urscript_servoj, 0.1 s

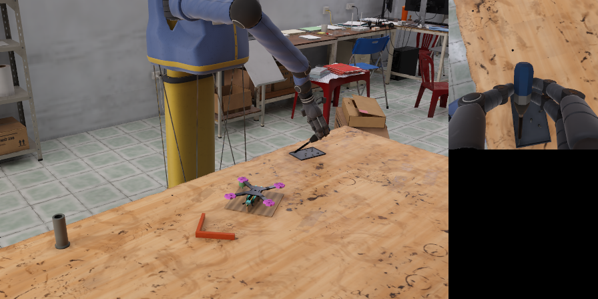R joints 95 15 -129 108 -30 -16 -160, 674 122 91, 16 37 -91, 91 -42 -1, 28, tips 0 -27 176, 15 24 178, -15 24 178. Torso joints 814. Base. Camera 1926 -1694 893, -67 64 -38, 69 72 0
servoj([1.6611, 0.2542, -2.2530, 1.8860, -0.5182, -0.2733, -2.7857])
rq_move(208)
set_thumb([0.000, -0.027, 0.176])
set_index([0.015, 0.024, 0.178])
set_middle([-0.015, 0.024, 0.178])
set_torso([0.814])
set_base([0.000, 0.000, 0.0000])

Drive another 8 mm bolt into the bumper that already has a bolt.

servoj([1.6630, 0.2544, -2.2542, 1.8883, -0.5173, -0.2697, -2.7947])
rq_move(233)
set_thumb([0.000, -0.004, 0.168])
set_index([0.015, 0.004, 0.171])
set_middle([-0.015, 0.005, 0.171])
set_base([0.000, 0.000, 0.0006])
